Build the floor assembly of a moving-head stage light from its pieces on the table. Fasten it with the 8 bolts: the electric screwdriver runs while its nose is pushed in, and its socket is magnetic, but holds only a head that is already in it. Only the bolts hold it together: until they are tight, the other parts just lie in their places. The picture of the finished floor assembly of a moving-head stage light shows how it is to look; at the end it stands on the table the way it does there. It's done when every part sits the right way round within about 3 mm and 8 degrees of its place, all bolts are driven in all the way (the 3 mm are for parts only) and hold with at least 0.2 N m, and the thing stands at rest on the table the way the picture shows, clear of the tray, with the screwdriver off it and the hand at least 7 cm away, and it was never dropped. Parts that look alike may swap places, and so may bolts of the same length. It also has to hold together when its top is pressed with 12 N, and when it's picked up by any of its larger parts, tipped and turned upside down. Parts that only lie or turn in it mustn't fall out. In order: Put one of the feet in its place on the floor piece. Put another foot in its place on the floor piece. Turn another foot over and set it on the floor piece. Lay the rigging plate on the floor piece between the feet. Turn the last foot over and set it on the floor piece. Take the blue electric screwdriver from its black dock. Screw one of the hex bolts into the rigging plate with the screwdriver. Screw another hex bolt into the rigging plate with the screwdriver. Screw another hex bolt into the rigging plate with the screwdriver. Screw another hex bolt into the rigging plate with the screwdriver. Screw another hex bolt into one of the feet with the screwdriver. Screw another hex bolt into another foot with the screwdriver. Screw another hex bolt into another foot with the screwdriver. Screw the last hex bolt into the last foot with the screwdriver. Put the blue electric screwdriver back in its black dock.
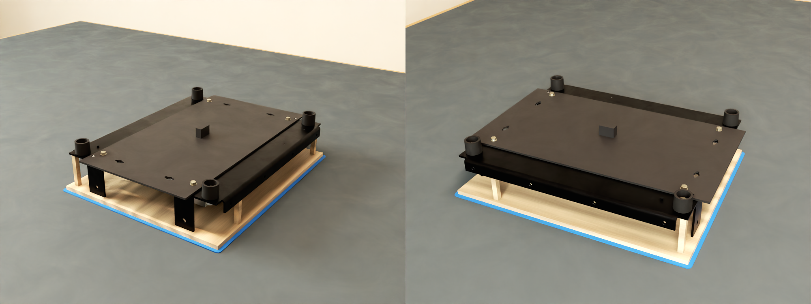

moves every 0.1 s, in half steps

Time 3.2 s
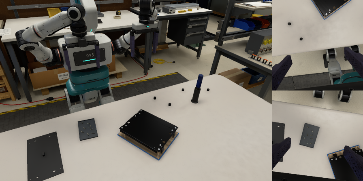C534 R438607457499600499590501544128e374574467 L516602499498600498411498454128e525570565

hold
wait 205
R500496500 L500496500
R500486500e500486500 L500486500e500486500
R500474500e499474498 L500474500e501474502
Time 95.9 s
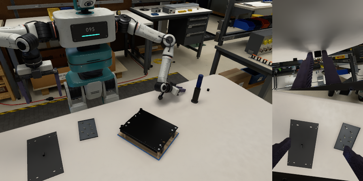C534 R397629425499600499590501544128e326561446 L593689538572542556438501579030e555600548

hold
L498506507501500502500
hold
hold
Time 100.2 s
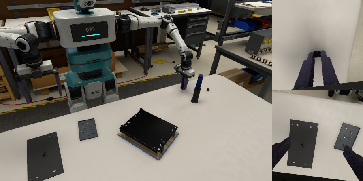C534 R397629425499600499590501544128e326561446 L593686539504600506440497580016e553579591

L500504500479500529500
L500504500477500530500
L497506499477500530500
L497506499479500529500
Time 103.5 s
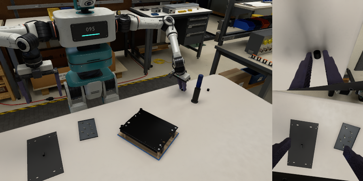C534 R397629425499600499590501544128e326561446 L593688539530592526439498579026e555581584

L501496497521500469500
L498498501523500470500e514516444
L500496500523500470500
L502494499521500471500
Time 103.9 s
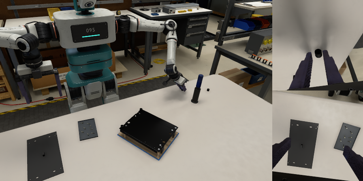C534 R397629424499600499590501544128e326562447 L593688539550577540439499579026e558585572

L499498503521500471500
L501500502523500470500e498540435
L500500500523498470500
L498500501520498473500
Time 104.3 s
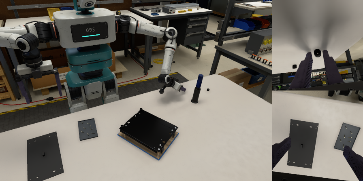C534 R397629425499600499590501544128e326562447 L593688539565556551438499579026e558592558

L499498498517500477500
L498500501513500483500
L498504501509500488500
L500504500506500493500
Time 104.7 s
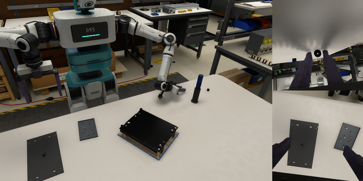C534 R397629425499600499590501544128e326562446 L593688539571543556438500579026e555599549

L500506500
hold
L500502500
L500502500500500500474
hold
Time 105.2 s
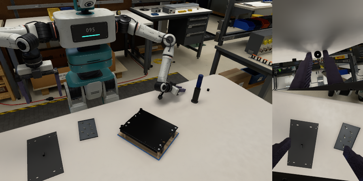C534 R397629425499600499590501544128e326562447 L593689539571542556438500579026e555600548

hold
hold
hold
hold
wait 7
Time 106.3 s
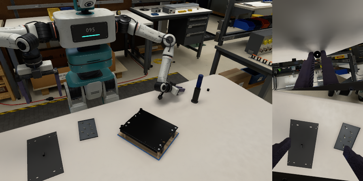C534 R397629425499600499590501544128e326562447 L592689539571542556438499578016e555600548

L502496499
L501478497
L499456498
L497434492
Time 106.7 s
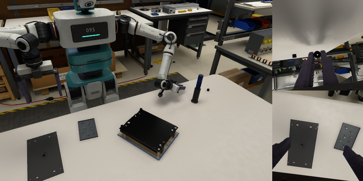C534 R397629425499600499590501544128e326562447 L592682538571543556438500579016e556597550

L495424481497500503500
L487438458488500515500
L479458435482500526500
L476472422481500528500
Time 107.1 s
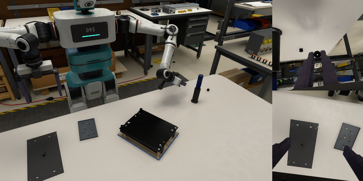C534 R397629425499600499590501544128e326562447 L589670527564558550439499579016e559588556

L473478414479498529500
L472482412477498530500
L472486412477500530500
L473492414477502530500
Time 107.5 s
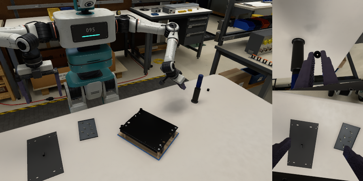C534 R397629425499600499590501544128e326562446 L583666508548578539438499579016e559584554

L475496413477502532500e499486481
L475502413477500532500
L475504413477498530500
L473504414476496528500
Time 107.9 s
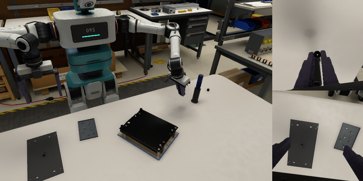C534 R397629425499600499590501544128e326562447 L577666489528593525438497579016e558582548

L472502417475494526500
L472502419475490526500
L474504418475486526500
L476506417475484526500
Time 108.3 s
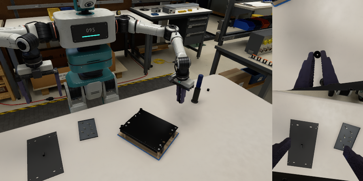C534 R397629425499600499590501544128e326562447 L571666471507599509432498573016e557584542

L474506418475484524500
L474504418474484522500
L474504418474486522500
L474506416472486523500
